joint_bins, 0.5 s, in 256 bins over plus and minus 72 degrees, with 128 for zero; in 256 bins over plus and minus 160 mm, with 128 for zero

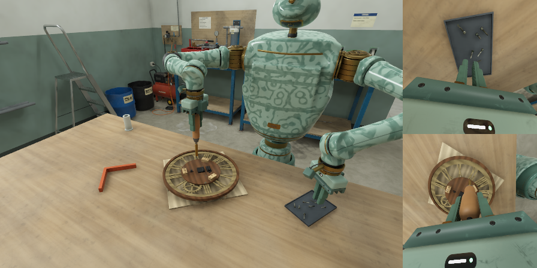R joints 98 54 -88 112 126 -111 11, 462 -245 197, 0 0 -100, -100 10 0, 35. L joints 92 47 -109 105 -125 80 -13, 463 234 43, 1 0 -100, -78 -63 0, 12. Torso joints 286. Base. Camera 1099 160 578, -75 -45 -49, -51 86 -1

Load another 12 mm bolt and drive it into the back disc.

127 128 128 128 126 129 128 56 128 128 128 128 128 128 128 27 128 128 128 128
